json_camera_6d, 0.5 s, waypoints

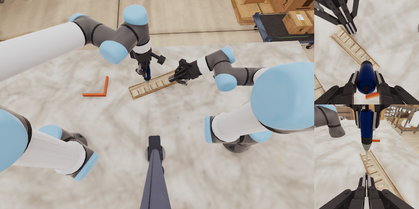R 82 -136 837, -81 28 51, -5 -91 41, 2. L -53 -164 762, 5 42 91, -34 86 -38, 36. Camera 841, 0 -41 -91
{"right": {"position": [0.082, -0.136, 0.837], "rotation": [-0.578, -0.309, -0.755, -0.053, -0.909, 0.413], "gripper": 0.002}, "left": {"position": [-0.053, -0.164, 0.762], "rotation": [0.939, 0.287, -0.189, -0.340, 0.861, -0.379], "gripper": 0.036}}

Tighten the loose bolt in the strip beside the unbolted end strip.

{"right": {"position": [0.082, -0.136, 0.837], "rotation": [-0.578, -0.309, -0.755, -0.053, -0.909, 0.413], "gripper": 0.001}, "left": {"position": [-0.083, -0.152, 0.756], "rotation": [0.923, 0.247, -0.295, -0.330, 0.902, -0.277], "gripper": 0.026}}
